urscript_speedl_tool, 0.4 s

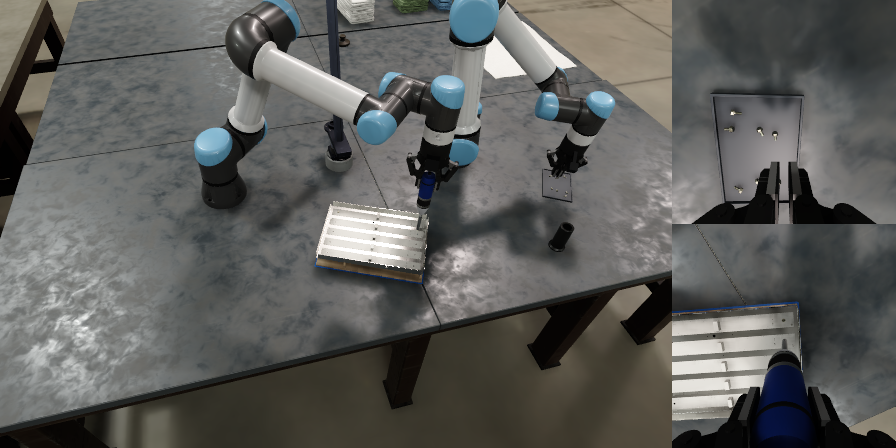R 250 829 899, -1 100 -1, 96 1 -28, 38. L 740 991 1131, -2 99 11, -96 -5 26, 7. Camera 1076, 0 74 67, 100 0 0

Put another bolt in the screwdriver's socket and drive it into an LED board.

speedl(in_tool([0.000, 0.000, 0.000, 0.00, 0.00, 0.00]), a=5) # right
rq_move(254) # right
speedl(in_tool([-0.012, -0.012, 0.062, 0.06, 0.00, -0.09]), a=5) # left
rq_move(230) # left
